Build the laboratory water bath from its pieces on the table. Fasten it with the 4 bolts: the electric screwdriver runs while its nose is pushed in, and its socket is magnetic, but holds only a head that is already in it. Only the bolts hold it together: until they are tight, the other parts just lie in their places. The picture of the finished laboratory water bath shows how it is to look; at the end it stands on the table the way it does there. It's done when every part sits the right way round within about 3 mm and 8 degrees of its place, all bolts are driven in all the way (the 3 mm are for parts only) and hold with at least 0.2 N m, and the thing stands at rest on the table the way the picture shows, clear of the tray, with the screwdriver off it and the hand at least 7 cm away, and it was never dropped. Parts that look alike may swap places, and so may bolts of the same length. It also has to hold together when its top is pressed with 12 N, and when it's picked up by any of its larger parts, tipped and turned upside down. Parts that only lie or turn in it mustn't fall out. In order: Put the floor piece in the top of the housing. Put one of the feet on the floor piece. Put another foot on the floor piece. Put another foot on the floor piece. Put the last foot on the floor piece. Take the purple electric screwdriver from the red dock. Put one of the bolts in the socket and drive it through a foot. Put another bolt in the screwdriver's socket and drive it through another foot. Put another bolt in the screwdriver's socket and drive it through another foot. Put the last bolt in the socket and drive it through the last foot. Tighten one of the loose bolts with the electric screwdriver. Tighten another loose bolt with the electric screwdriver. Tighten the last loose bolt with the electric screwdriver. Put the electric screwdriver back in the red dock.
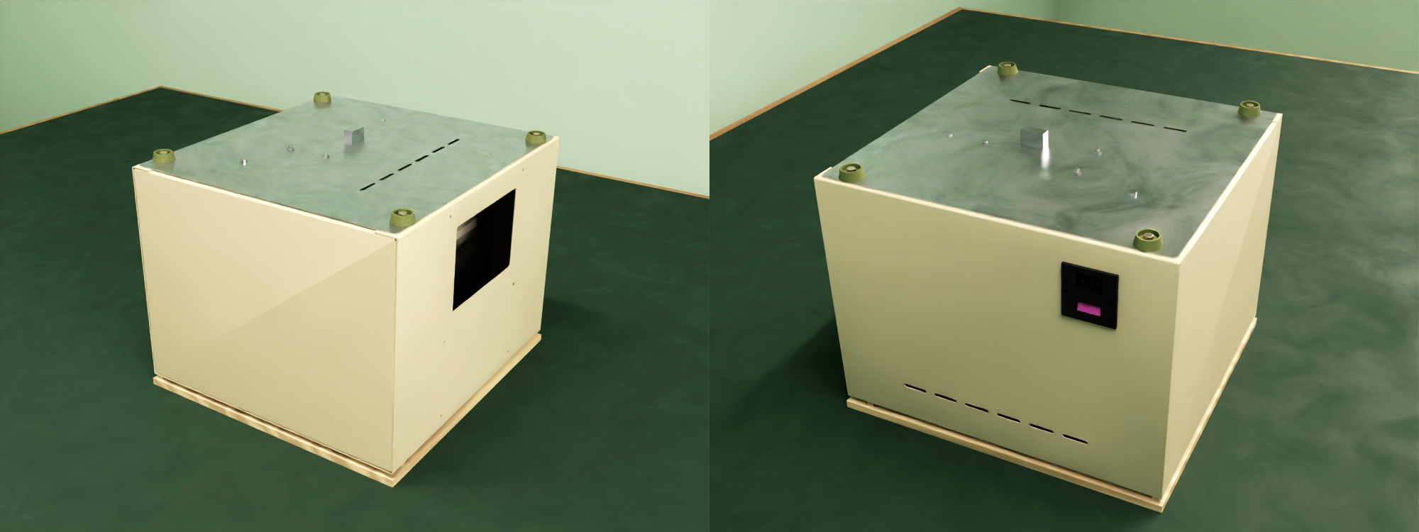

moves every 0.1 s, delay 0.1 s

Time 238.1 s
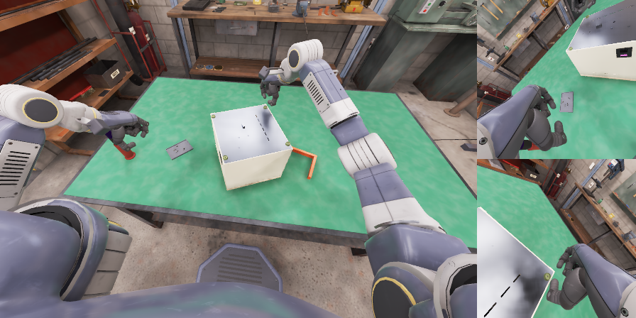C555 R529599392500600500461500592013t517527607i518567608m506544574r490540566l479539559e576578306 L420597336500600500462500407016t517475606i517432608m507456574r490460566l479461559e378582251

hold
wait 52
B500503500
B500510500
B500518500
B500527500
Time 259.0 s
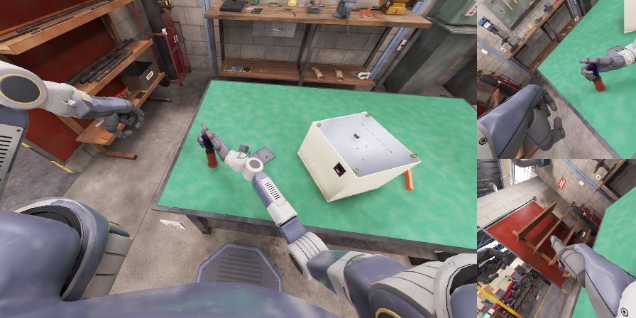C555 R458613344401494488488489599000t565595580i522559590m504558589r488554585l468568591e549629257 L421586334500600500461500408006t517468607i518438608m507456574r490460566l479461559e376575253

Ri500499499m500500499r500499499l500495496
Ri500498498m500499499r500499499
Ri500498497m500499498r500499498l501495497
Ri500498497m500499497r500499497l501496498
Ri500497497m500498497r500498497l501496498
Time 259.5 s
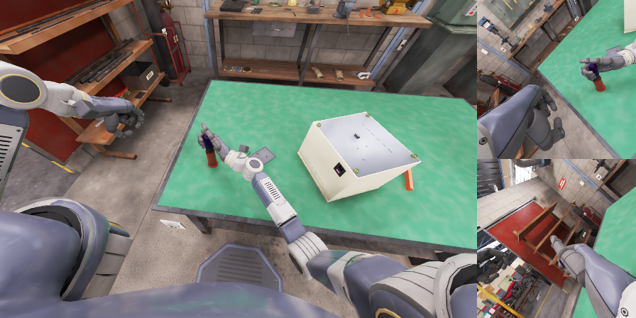C555 R458613344401493487488489599000t565596579i522559590m505554587r488553585l469563587e549629257 L421586334500600500461500408006t517468607i518438608m507456574r490460566l479461559e376575253

Ri500497497l500496498
Ri500498497l500497498
Ri500498497m500499497r500499497
Rm500499497r500499497
hold
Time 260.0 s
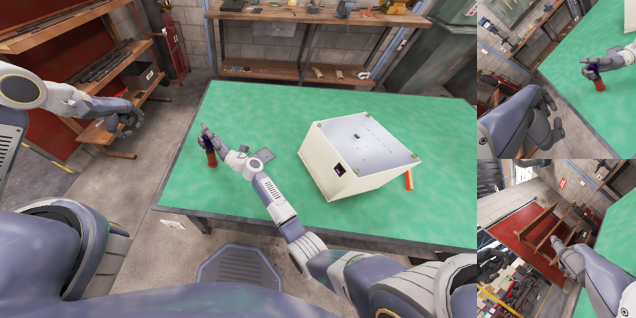C555 R458613344401493487488488599000t565596579i522556587m505553586r488551584l469560585e549629257 L421586334500600500461500408006t517468607i518438608m507456574r490460566l479461559e377575252

Ri500498497m500499497r500499497
Rm500499497
Rr500499497
Rm500499497
R502499498i500498497r500499497
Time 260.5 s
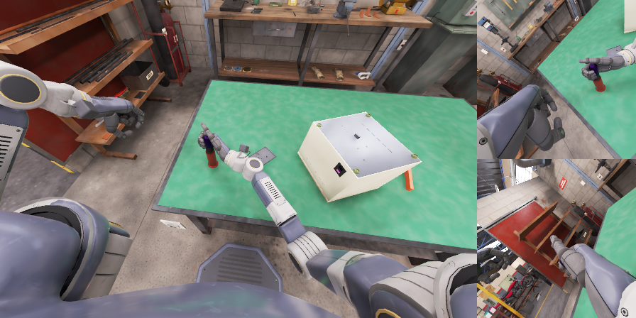C555 R458612344401493487488488599000t565596579i522555587m505552585r488550583l469560585e549629257 L421586334500600500461500408006t517468607i518438608m507456574r490460566l479461559e377574252

R500494499m500499497
R499488500
R499484500i500498497m500499497r500499498e504497507
R499483501m500499497r500499498l500499499
R499484502
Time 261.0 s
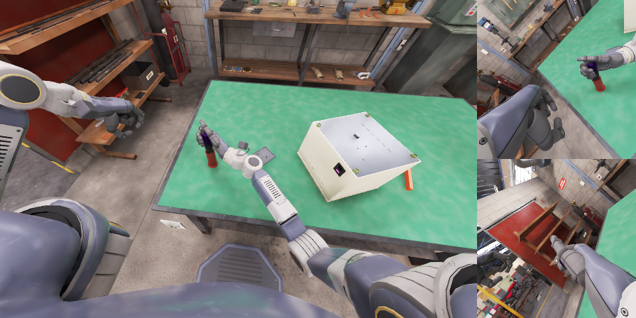C555 R457608345401493487488489599000t565596579i522553586m505550584r488548582l469559584e549628259 L421586334500600500461500408006t517468607i518438608m507456574r490460566l479461559e376575253

R498484501i500498497m500499497r500499497
R498483501m500499497l501499499
R499479501m500499497r500499497
R499473501m500499497
R499468501i500498497m500499497r500499498l500499499
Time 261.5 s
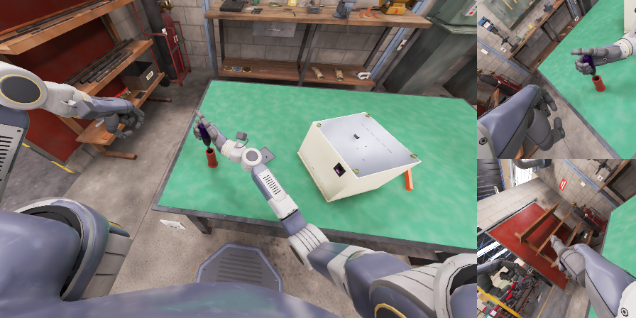C555 R456599346401493488488490599000t565595579i522552585m505548582r488546580l470558583e550627262 L421586334500600500461500408006t517468607i518438608m507456574r490460566l479461559e377575253

R499467500m500499496r500499498
R500470500l500499499
R501476500m500499496r500499497l500499499
R501484500i500499497
R501492500l500499499
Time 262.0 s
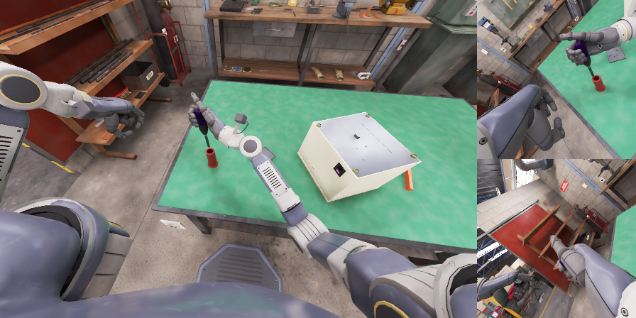C555 R455583347401493488489489599000t566595579i522550584m505546581r488544578l470557581e550624269 L421586334500600500461500408006t517468607i518438608m507456574r490460566l479461559e377575253

Ri500499497m500499496r500499497
R501498499l500499499
Ri500499497
Ri500499497m500499496r500499497l500499499
hold
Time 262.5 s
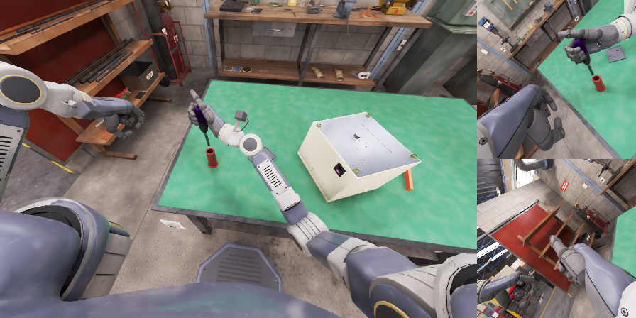C555 R455583347401493488488489599000t566595579i522550583m505545580r488543578l470556580e550623270 L421586334500600500461500408006t517468607i518438608m507456574r490460566l479461559e377575252

Ri500499497l500499499
Ri500499497r500499497
Rl500499499
Ri500499497m500499496
hold
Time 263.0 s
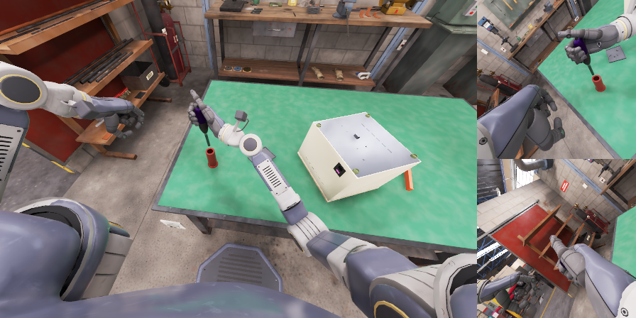C555 R455583347401493488488489599000t566595579i522548583m505544579r489541576l470555579e550623270 L421586334500600500461500408006t517468607i518438608m507456574r490460566l479461559e377575252

Ri500499497l500499499
Ri500499497m500500496
Rr500499497
Ri500499497
Rm500500496
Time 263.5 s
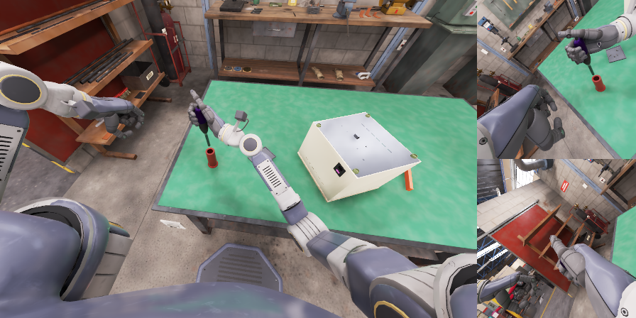C555 R455583347401493488488489599000t566595579i522548582m505543579r489541576l470554579e550623270 L421586334500600500461500408006t517468607i518438608m507456574r490460566l479461559e377575252

Ri500499497
hold
Ri500499497m500500496
hold
hold
Ri500499497m500500496l500499499
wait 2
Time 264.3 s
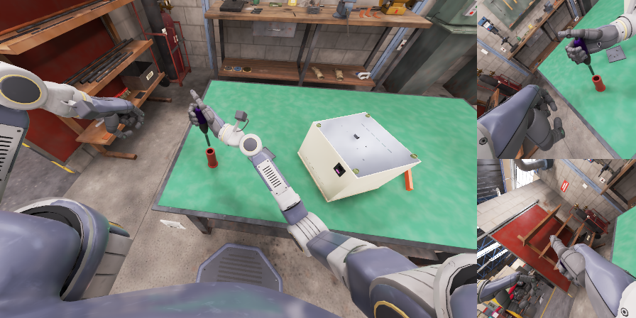C555 R455583347401493488488489599000t566595579i522547582m505542578r489540575l470553579e550623270 L421586334500600500461500408006t517468607i518438608m507456574r490460566l479461559e377575252

Rm500500496r500500497l501499499
Ri500499497
hold
Rm500500496r500500497
Rl500499499
hold
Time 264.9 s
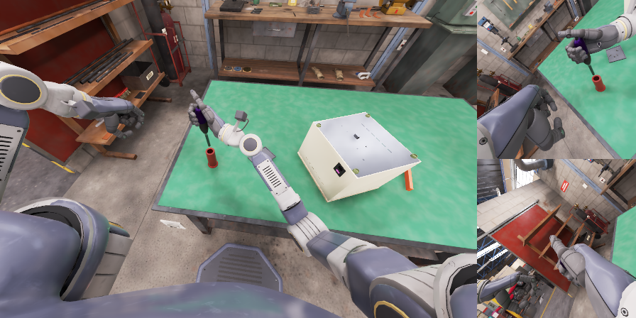C555 R455583347401493488488489599000t566595579i522547582m505542578r489540575l471552578e550623270 L421586334500600500461500408006t517468607i518438608m507456574r490460566l479461559e377575252

Ri500499497r500500497
Rm500500496
Rl500499499
Rr500500497
hold
Rm500500496
Rr500500497
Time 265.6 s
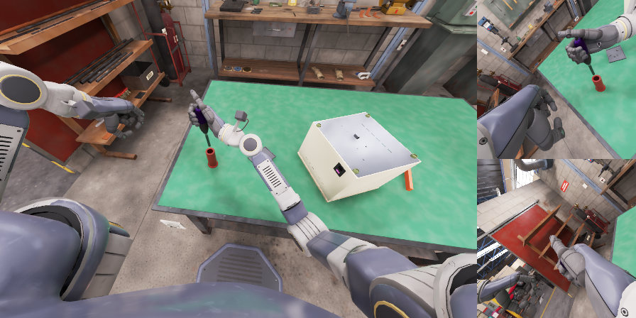C555 R455583347401493488488489599000t566595579i522546581m505542577r489539575l471552578e550623270 L421586334500600500461500408006t517468607i518438608m507456574r490460566l479461559e377575252

Ri500499497
hold
hold
Rl500499499
hold
Rr500500497
hold
hold
Rm500500496
hold
hold
hold
Rr500500497
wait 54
B500498500
B500489500
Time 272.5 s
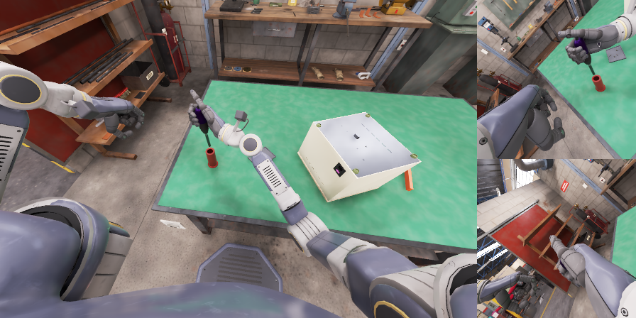C555 R455583347401493488488489599000t566595579i522546581m505541577r489539574l471551578e550623270 L421586334500600500461500408006t517468607i518438608m507456574r490460566l479461559e377575252

B500475500
R505498498 B500462500
B499451499
B499444499
B499441500
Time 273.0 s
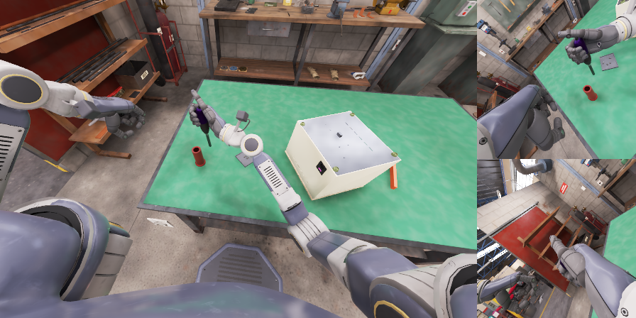C555 R460583348401493488489489599000t566595579i522546581m505541577r489539574l471551578e551624271 L425586335500600500461500408006t517468607i518438608m507456574r490460566l479461559e377574254

B500442500
B500446499
B499455499
B499466500
B500479500
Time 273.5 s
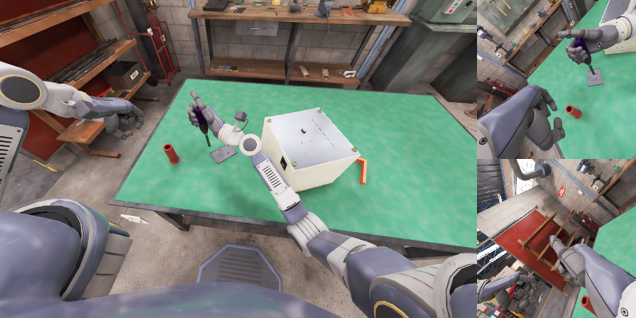C555 R460584349401492487488489599000t566595579i522546581m505541577r489539574l471551578e553624273 L426587336500600500461500408006t517468607i518438608m507456574r490460566l479461559e379576255

hold
hold
hold
hold
hold
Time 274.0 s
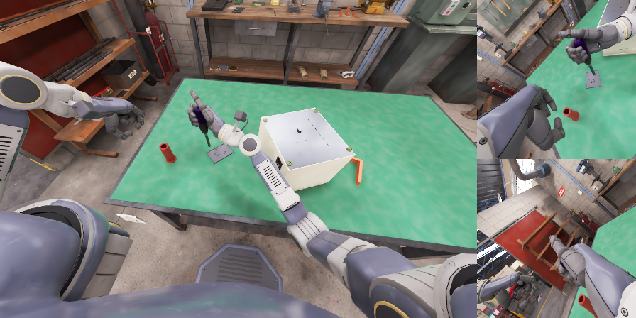C554 R456582349401493489489490599000t566595579i522546581m505541577r489539574l471551578e551623270 L422586336500600500460500408006t517468607i518438608m507456574r490460566l479461559e377574255

hold
hold
hold
hold
hold
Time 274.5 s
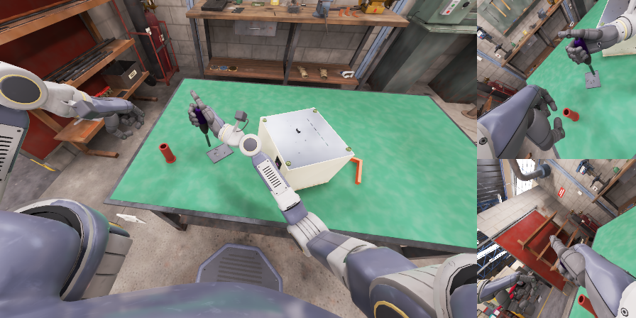C554 R456582349401493489489489599000t566595579i522546581m505541577r489539574l471551578e550623270 L422586336500600500460500408006t517468607i518438608m507456574r490460566l479461559e376574255

hold
hold
hold
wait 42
R504493499500501500500 L503496500
R507485500500503500500 L506491503500501500500
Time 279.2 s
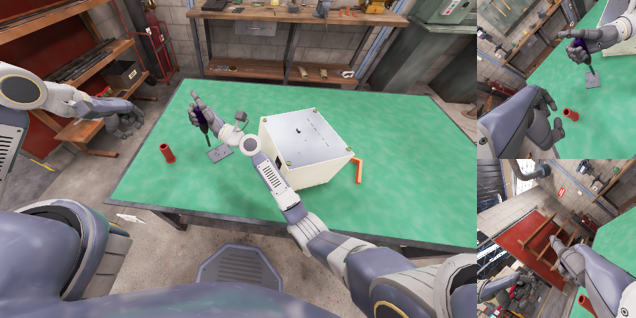C554 R456582349401493489489489599000t566595579i522546581m505541577r489539574l471551578e550623270 L422586336500600500460500408006t517468607i518438608m507456574r490460566l479461559e377574255

R511474501500505500500 L514497509500503500500
R515464502500507500500 L524510515500504500500
R519458503499508501500i500499497m500500496r500500497 L529521519500504500500
R522455504499509501500i500499497m500500496r500500497l500499499 L529527520500504500500
R527457505499510501500 L529529520501504500500e508510523
